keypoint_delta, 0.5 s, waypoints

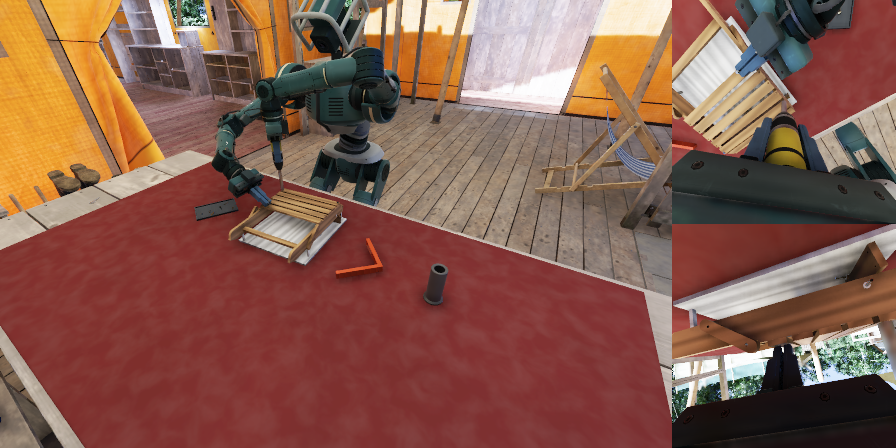R -243 503 858, 72 49 -49, 56 0 83, 2. L -205 388 959, -1 100 0, -18 0 98, 34. Base. Camera 598, -1 57 82, 100 2 0

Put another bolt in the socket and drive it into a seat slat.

R500505499495503498500503506 L500493500506499465494499532 B500500500
